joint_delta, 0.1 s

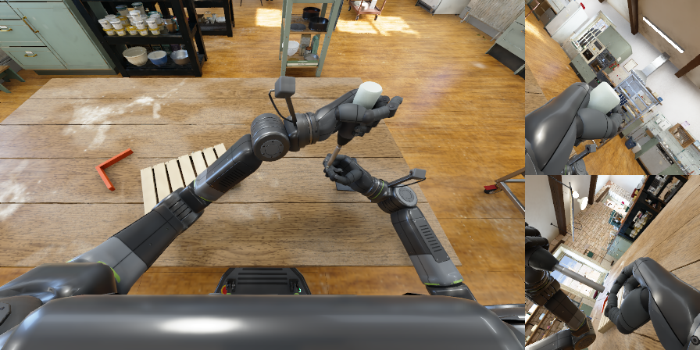R joints -6 37 0 109 134 -53 6, 370 -169 926, -21 96 21, 98 21 0, 0, tips 18 41 106, 19 54 107, 7 45 63, -10 43 56, -22 42 51. L joints 47 1 -51 111 57 -32 76, 341 -231 1121, -47 -88 7, -88 46 -15, 0, tips 35 -63 103, 20 -35 71, 5 -34 71, -9 -30 66, -22 -28 66. Torso joints 248. Base. Head 0 53. Camera 103 -2 1323, 53 0 -85, 0 -100 0

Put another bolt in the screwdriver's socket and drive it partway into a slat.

R500500500500500500500501t500504497i501495497r500499501l501499500 L501500500501498496501500t499498499i502490484m501489485r498486488l500488481 B500500500
